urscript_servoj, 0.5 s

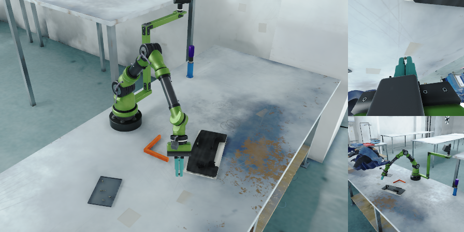R joints 5 34 -17 99 -21 30 -138, 485 -211 82, 29 -36 -89, 82 57 4, 6. Camera 996 -1009 1005, -47 68 -56, 81 58 3
servoj([0.0861, 0.5946, -0.2898, 1.7219, -0.3590, 0.5245, -2.4135])
rq_move(239)

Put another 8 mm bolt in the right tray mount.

servoj([0.1011, 0.7542, -0.0938, 1.3372, -0.3052, 1.1806, -2.5715])
rq_move(255)
